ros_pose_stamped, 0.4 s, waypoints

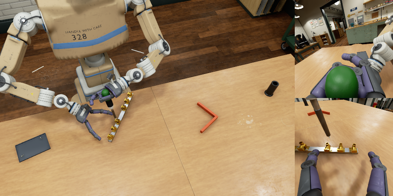R 505 -91 52, 59 66 -47, 75 -67 0, 126, tips 0 -74 146, 0 74 146. L 493 -120 237, 29 -96 -6, -94 -27 -21, 0, tips 0 2 139, 0 18 63. Base. Camera 1150 -151 1131, -54 24 -81, 40 92 1
right_pose: {position: {x: 0.5049, y: -0.0908, z: 0.0525}, orientation: {x: -0.782, y: -0.350, z: -0.470, w: 0.211}}
right_gripper: {position: 0.1261}
right_thumb: {thumb_x: 0.0000, thumb_y: -0.0745, thumb_z: 0.1461}
right_index: {index_x: 0.0000, index_y: 0.0740, index_z: 0.1464}
left_pose: {position: {x: 0.4927, y: -0.1197, z: 0.2373}, orientation: {x: 0.533, y: -0.494, z: 0.592, w: 0.349}}
left_gripper: {position: 0.0000}
left_thumb: {thumb_x: 0.0000, thumb_y: 0.0024, thumb_z: 0.1394}
left_index: {index_x: 0.0000, index_y: 0.0176, index_z: 0.0632}
base: {forward: 0.0000, left: 0.0000, turn_left: 0.000}

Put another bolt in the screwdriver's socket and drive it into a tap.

right_pose: {position: {x: 0.5049, y: -0.0908, z: 0.0505}, orientation: {x: -0.781, y: -0.350, z: -0.473, w: 0.211}}
right_thumb: {thumb_x: 0.0000, thumb_y: -0.0747, thumb_z: 0.1456}
right_index: {index_x: 0.0000, index_y: 0.0734, index_z: 0.1465}
left_pose: {position: {x: 0.5570, y: -0.1324, z: 0.2233}, orientation: {x: 0.586, y: -0.397, z: 0.585, w: 0.396}}
left_thumb: {thumb_x: 0.0000, thumb_y: -0.0031, thumb_z: 0.1381}
left_index: {index_x: -0.0030, index_y: -0.0115, index_z: 0.0210}
base: {forward: -0.0001, left: -0.0006, turn_left: 0.000}
